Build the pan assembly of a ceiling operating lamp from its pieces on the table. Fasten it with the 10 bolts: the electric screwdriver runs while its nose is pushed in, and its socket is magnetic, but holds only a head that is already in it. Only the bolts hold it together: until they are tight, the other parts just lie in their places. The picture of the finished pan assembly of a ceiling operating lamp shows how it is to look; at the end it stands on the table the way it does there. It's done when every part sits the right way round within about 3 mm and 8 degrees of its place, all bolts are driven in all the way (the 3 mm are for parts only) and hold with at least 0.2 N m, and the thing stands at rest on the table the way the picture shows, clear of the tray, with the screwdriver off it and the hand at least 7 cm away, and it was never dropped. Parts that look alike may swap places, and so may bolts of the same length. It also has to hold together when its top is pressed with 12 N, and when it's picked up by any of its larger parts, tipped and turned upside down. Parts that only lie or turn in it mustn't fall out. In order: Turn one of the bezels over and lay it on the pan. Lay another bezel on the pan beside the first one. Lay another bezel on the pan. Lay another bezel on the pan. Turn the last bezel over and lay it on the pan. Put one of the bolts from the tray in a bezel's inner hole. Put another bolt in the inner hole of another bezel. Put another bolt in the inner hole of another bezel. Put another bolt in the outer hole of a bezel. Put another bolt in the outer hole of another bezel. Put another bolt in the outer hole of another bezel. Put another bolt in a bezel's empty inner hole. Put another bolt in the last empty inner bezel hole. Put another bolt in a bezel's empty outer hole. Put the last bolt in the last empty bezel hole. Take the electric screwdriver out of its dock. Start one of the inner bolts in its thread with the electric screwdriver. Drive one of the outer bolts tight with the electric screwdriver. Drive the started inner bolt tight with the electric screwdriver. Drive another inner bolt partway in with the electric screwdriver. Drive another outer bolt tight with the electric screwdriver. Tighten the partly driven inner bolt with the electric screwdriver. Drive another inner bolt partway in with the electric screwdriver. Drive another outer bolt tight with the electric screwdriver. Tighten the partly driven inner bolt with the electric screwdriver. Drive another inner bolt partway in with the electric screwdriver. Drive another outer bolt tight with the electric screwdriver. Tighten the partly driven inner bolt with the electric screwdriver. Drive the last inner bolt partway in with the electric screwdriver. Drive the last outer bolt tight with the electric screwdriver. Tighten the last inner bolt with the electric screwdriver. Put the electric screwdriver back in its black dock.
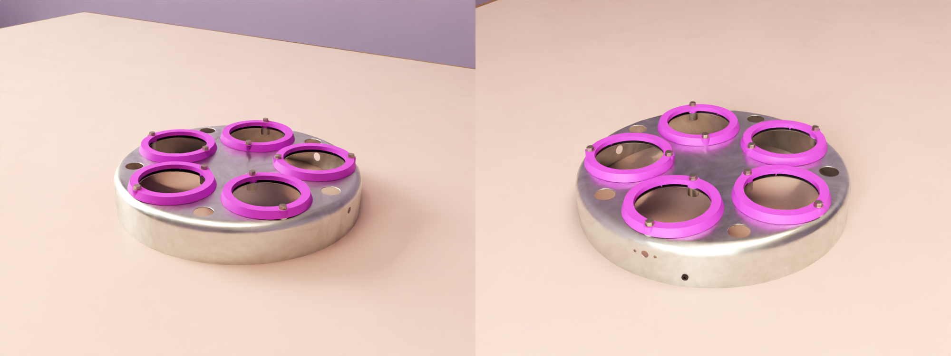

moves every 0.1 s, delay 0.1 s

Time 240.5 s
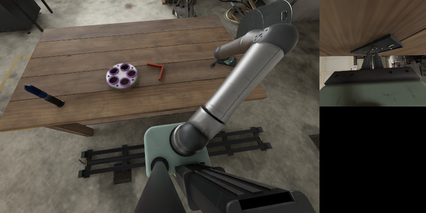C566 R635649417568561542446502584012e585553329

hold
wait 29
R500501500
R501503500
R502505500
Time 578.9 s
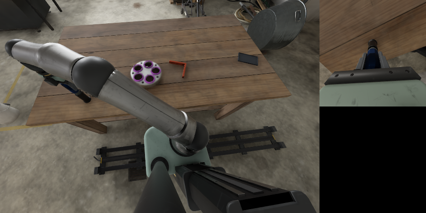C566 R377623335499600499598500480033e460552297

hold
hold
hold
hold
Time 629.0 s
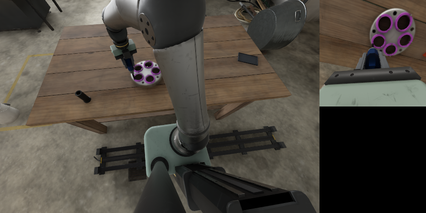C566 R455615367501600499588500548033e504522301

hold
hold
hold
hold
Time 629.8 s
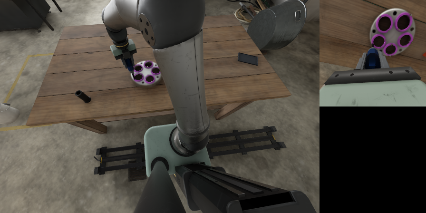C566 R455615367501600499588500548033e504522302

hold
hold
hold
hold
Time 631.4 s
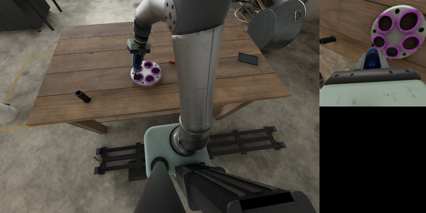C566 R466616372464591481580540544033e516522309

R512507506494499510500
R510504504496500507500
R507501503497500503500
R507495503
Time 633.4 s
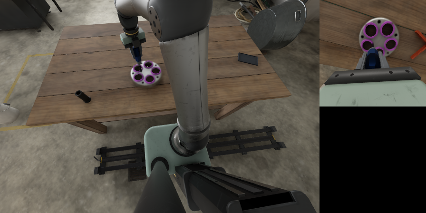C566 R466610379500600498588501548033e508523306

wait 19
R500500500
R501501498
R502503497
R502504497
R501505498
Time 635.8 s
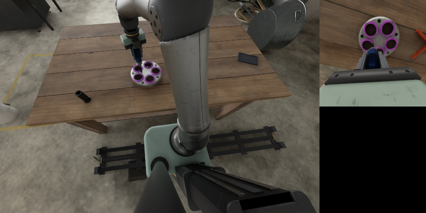C566 R467611378500600498588501548033e508522305

R501504499
R500502499
R500501500
hold
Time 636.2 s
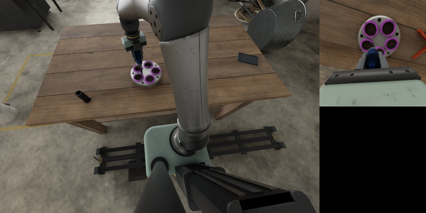C566 R467613378500600498588501548033e508522306

R500500500
hold
hold
hold
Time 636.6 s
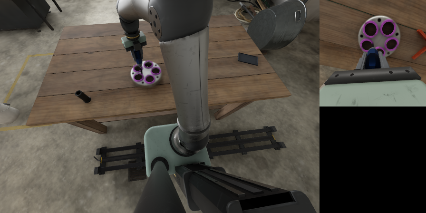C566 R467613378500600498588501548033e508522306

hold
hold
R500503500
R500505500
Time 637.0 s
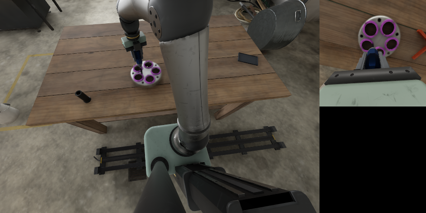C566 R467613378500600498588501548033e508523306

R500507500
R500509500
R500508500
hold
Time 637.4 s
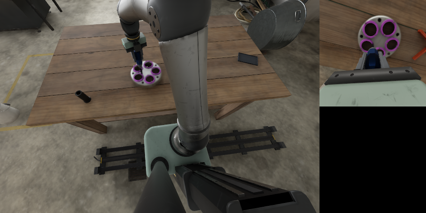C566 R467615378500600499588501548033e508523306

R500508500
hold
R500509500
hold
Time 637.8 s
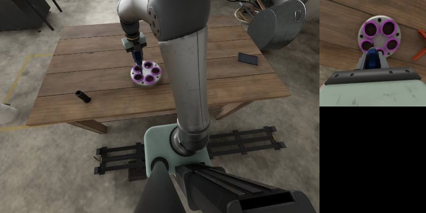C566 R467615378500600498588501548033e508523307

hold
hold
hold
hold
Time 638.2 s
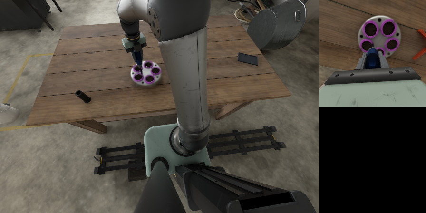C566 R467615378500600498588501548033e508523307

hold
hold
hold
hold
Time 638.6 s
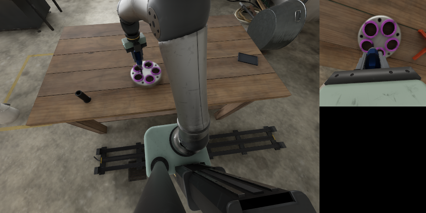C566 R467615378500600498588501548033e508523307

R500509499
hold
hold
R500508500
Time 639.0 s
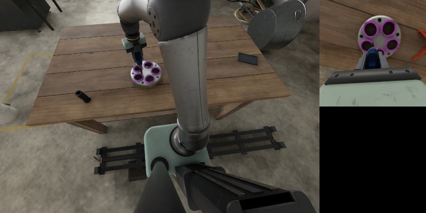C566 R467615378500600499588501548033e508523307

hold
R500509500
hold
hold
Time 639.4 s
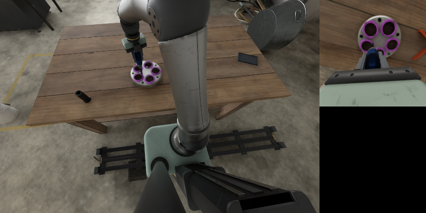C566 R467615378500600498588501548033e508523307

hold
hold
hold
hold
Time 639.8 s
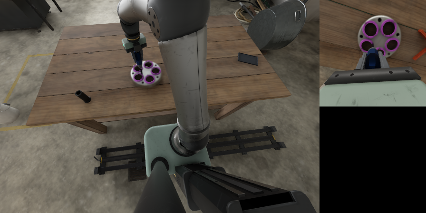C566 R467615378500600498588501548033e508523307

hold
R500509500
hold
hold
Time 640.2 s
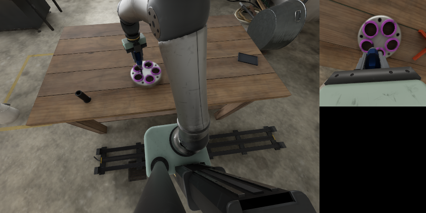C566 R467615378500600498588501548033e508523307

hold
hold
hold
hold
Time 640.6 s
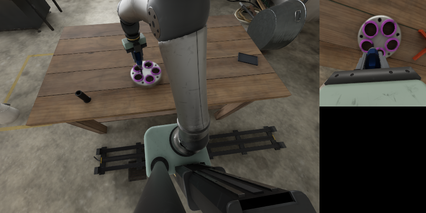C566 R467615378500600498588501548033e508523307

hold
hold
hold
hold
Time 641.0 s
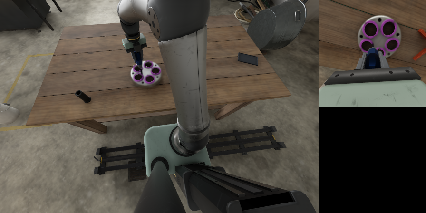C566 R467615378500600498588501548033e508523307

Re512501509
hold
hold
hold
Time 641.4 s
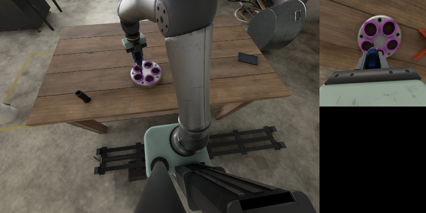C566 R467615378500600498588501548033e511523309

hold
hold
hold
hold
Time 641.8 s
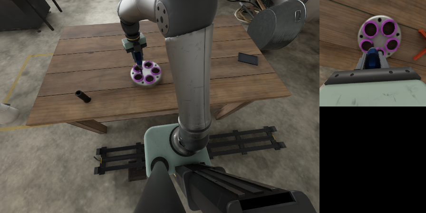C566 R467615378500600498588501548033e511523309

hold
hold
hold
hold
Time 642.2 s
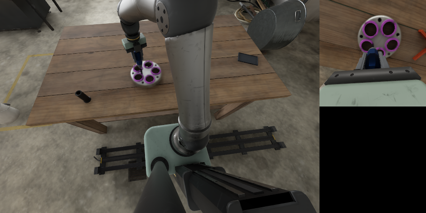C566 R467615378500600498588501548033e511523309

hold
hold
hold
hold
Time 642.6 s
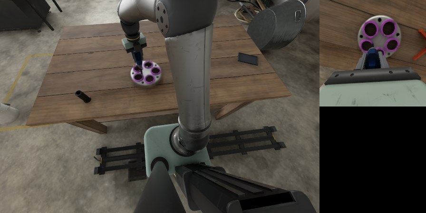C566 R467615378500600498588501548033e511523309

hold
hold
hold
hold
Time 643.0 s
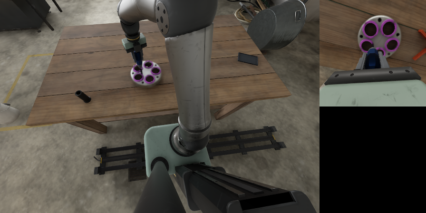C566 R467615378500600498588501548033e511523309

hold
hold
hold
hold
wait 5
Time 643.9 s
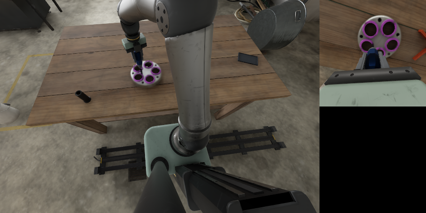C566 R467615378500600498588501548033e511523309

hold
hold
hold
hold
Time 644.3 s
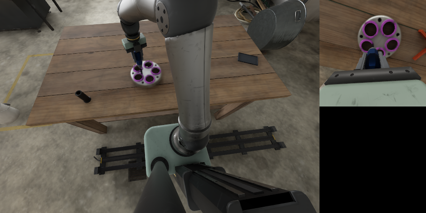C566 R467615378500600498588501548033e511523309

hold
R502508500499500501500
R504506501498500504500
R508504503496500508500
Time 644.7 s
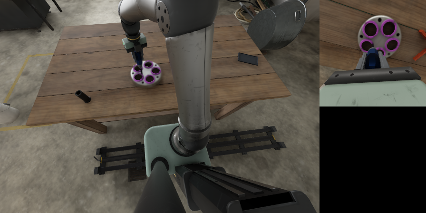C566 R467615378498600498588503548033e511523309

R511503505494500511500
R513505506493500513500
R514507507493500513500
R514508507493500513500
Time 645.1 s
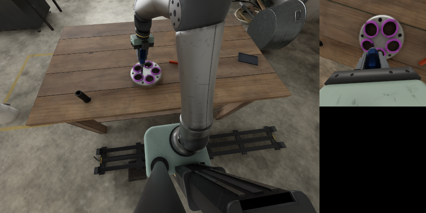C566 R473615381478597487584526547033e519523313

R514508507492500513500
R514508507493500512500
R513509506494500511500
R511507505495500509500
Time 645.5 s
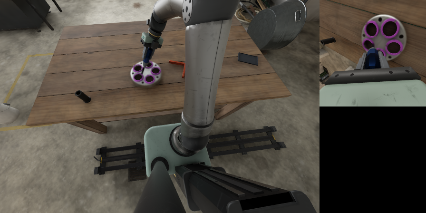C566 R479616384460589478578546543033e524526319

R508504504497500505500
R506498503499500501500
R505493503500500498500
R498487503503500494500
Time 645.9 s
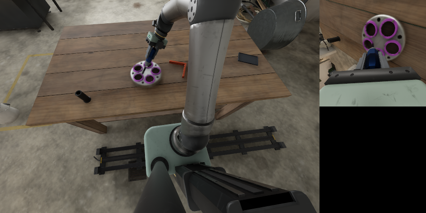C566 R483616386454585474574553541033e528528323

R488485505506500488500
R479485506508500484500
R476487506509500482500
R474489504510500481500
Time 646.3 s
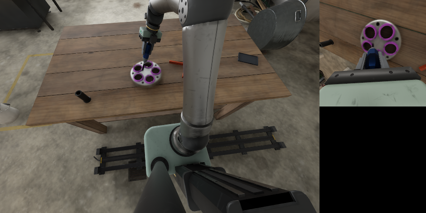C566 R477611388471594483583533545033e522526319

R473491504510500481500
R477494504509500485500
R483498502506500489500
R491500501503500494500
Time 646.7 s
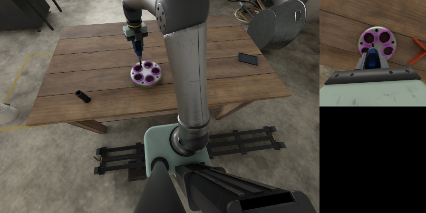C566 R465609390498600497588503548033e509527316

R497502500
hold
hold
hold
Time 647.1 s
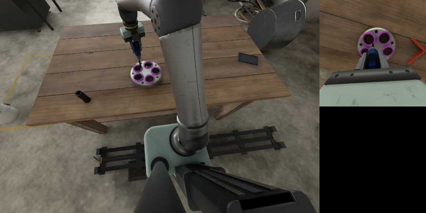C566 R465610390500600498588501548033e508528316

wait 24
R500500499
R500501497
R501502496
R501503496
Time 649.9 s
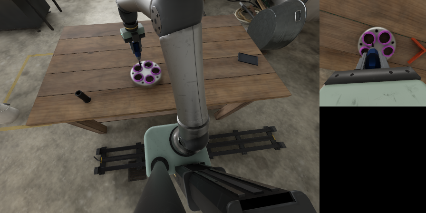C566 R465610389500600498588501548033e508527316

R501504496
R501504497
R500504499
R500504500
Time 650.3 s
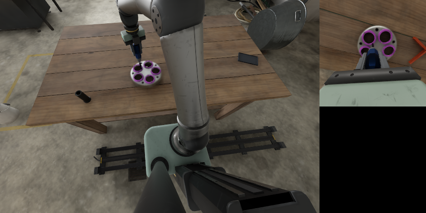C566 R465612388500600498588501548033e509527315

R500505500
R500505500
R501505500
hold
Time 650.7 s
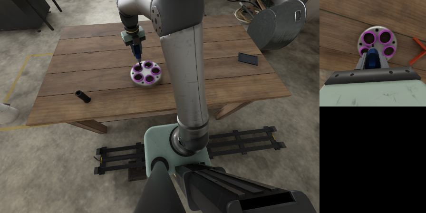C566 R465613388500600499588501548033e509527315

R500504499
hold
hold
hold
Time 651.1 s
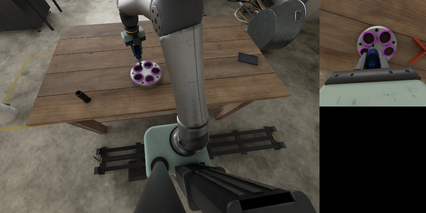C566 R465613388500600499588501548033e508527315

hold
hold
hold
R500501499
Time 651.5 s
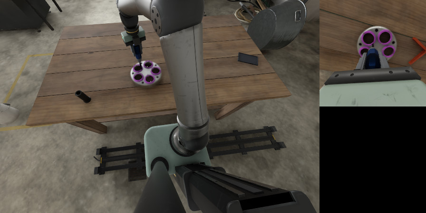C566 R465613388500600499588500548033e508527315

R500499500
hold
hold
hold
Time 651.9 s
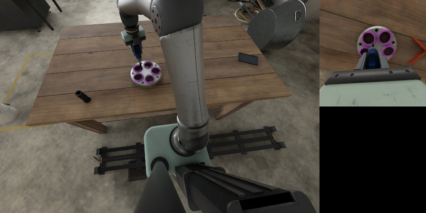C566 R465613388500600499588500548033e508527315

hold
hold
hold
hold
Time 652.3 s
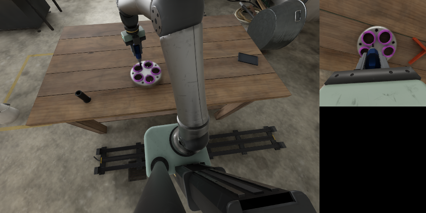C566 R465613388500600499588500548033e508527315

hold
R500501500
hold
R500502500
